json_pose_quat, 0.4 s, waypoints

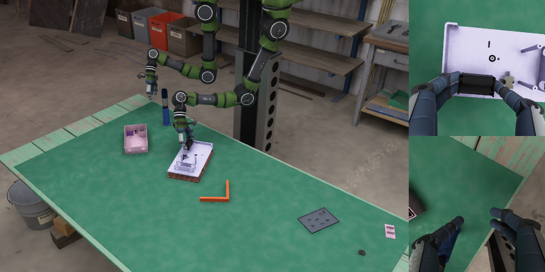R 336 -440 133, 1 0 -100, -86 -51 0, 46, tips 0 -32 145, 12 31 146, -12 31 147. L 510 33 81, -12 25 -96, 90 43 0, 52, tips 0 34 145, 12 -35 147, -12 -35 147. Base. Camera 1680 1245 1231, -61 -57 -55, -68 74 -1
{"right": {"position": [0.336, -0.440, 0.133], "rotation": [0.001, -0.868, 0.497, -0.002], "gripper": 0.046, "thumb": [0.000, -0.032, 0.145], "index": [0.012, 0.031, 0.146], "middle": [-0.012, 0.031, 0.147]}, "left": {"position": [0.510, 0.033, 0.081], "rotation": [0.117, -0.530, -0.837, -0.073], "gripper": 0.052, "thumb": [0.000, 0.034, 0.145], "index": [0.012, -0.035, 0.147], "middle": [-0.012, -0.035, 0.147]}, "base": [0.000, 0.000, 0.000]}

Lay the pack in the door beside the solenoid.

{"right": {"position": [0.334, -0.440, 0.133], "rotation": [0.002, -0.867, 0.498, 0.000], "index": [0.012, 0.032, 0.146]}, "left": {"position": [0.510, 0.033, 0.076], "rotation": [0.118, -0.530, -0.837, -0.068], "gripper": 0.037, "thumb": [0.000, 0.019, 0.142], "index": [0.012, -0.021, 0.144], "middle": [-0.012, -0.021, 0.144]}}
